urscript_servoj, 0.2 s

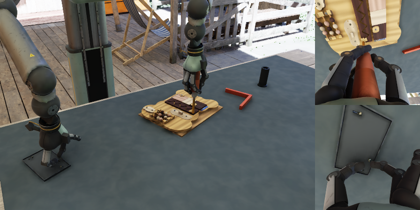R joints 64 34 -99 50 -67 1 -25, 534 -359 17, -16 0 -99, -66 74 11, 10, tips 0 -15 129, 23 103 129, 0 13 131, -23 102 129. L joints 82 31 -106 85 -73 -9 55, 549 205 141, 2 9 -100, 0 100 9, 27, tips 0 15 144, 23 0 146, 0 -30 146, -23 -1 146. Torso joints 855. Base. Camera 1332 -454 644, -74 45 -50, 52 85 0
servoj([1.1227, 0.5894, -1.7236, 0.8640, -1.1746, 0.0208, -0.4381]) # right
rq_move(234) # right
set_thumb([0.000, -0.015, 0.129]) # right
set_index([0.023, 0.103, 0.129]) # right
set_middle([0.000, 0.013, 0.131]) # right
set_ring([-0.023, 0.102, 0.129]) # right
servoj([1.4246, 0.5325, -1.8543, 1.4813, -1.2685, -0.1641, 0.9615]) # left
rq_move(201) # left
set_thumb([0.000, 0.015, 0.144]) # left
set_index([0.023, 0.000, 0.146]) # left
set_middle([0.000, -0.030, 0.146]) # left
set_ring([-0.023, -0.001, 0.146]) # left
set_torso([0.855])
set_base([0.000, 0.000, 0.0000])

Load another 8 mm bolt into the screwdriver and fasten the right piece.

servoj([1.0962, 0.5562, -1.7263, 0.7942, -1.1546, 0.0387, -0.4379]) # right
rq_move(227) # right
set_thumb([0.000, -0.017, 0.129]) # right
set_middle([0.000, 0.015, 0.131]) # right
servoj([1.4177, 0.5318, -1.8577, 1.4778, -1.2598, -0.1682, 0.9587]) # left
rq_move(231) # left
set_thumb([0.000, -0.002, 0.136]) # left
set_middle([0.000, -0.002, 0.137]) # left
set_ring([-0.023, 0.000, 0.146]) # left
set_base([0.000, 0.000, -0.0004])
